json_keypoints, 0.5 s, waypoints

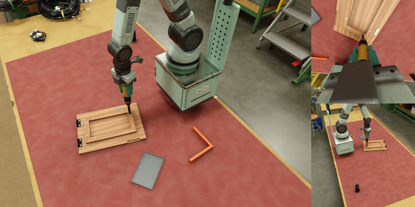R 303 -30 949, 0 0 -100, 36 -93 0, 32. Camera 552 655 1690, -33 -57 -76, -86 51 -1
{"arm": {"points": [303.3, -29.4, 1069.4, 293.5, -5.8, 949.4, 312.3, -54.0, 949.5]}}

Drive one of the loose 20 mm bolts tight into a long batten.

{"arm": {"points": [302.8, -29.2, 1066.7, 299.1, -20.6, 946.6, 306.4, -39.3, 946.8]}}
